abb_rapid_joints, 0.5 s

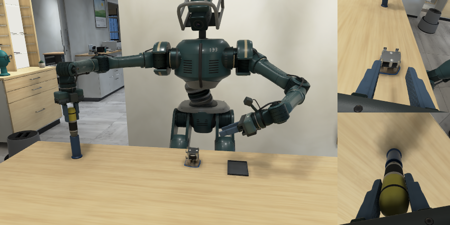R joints 84 67 -81 68 -93 92 124, 490 -522 182, 1 0 -100, -84 54 -1, 35. L joints 60 43 -67 74 -46 72 -87, 503 122 153, -15 -89 -43, -99 17 0, 40. Torso joints 372. Base. Camera 1529 115 530, -94 -19 -28, -19 98 -3
T_ROB_R: MoveAbsJ [84.3,67.3,-80.8,68.4,-93.4,92.4,123.7], vmax, fine, tool0;
T_ROB_R: g_MoveTo 34.7;
T_ROB_L: MoveAbsJ [59.9,43.1,-67.3,73.7,-45.9,72.3,-87.0], vmax, fine, tool0;
T_ROB_L: g_MoveTo 40.0;
Set_torso [372.5];
Set_base [0.0,0.0,0.0];

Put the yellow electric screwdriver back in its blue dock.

T_ROB_R: MoveAbsJ [84.1,67.4,-80.8,68.7,-93.4,92.3,123.8], vmax, fine, tool0;
T_ROB_R: g_MoveTo 59.7;
